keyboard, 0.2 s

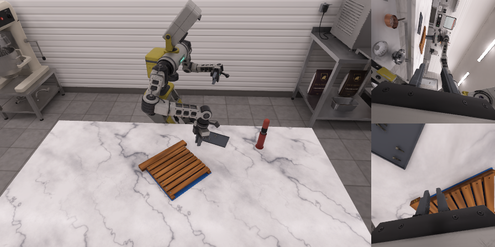R 60 924 902, -16 98 -9, 37 -2 -93, 17. L 200 847 1478, -32 -1 -95, 0 -100 1, 40. Base. Camera 987, -1 65 76, 100 1 0

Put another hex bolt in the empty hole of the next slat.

R> d13 f1 w12 i1 e13 l5 z5
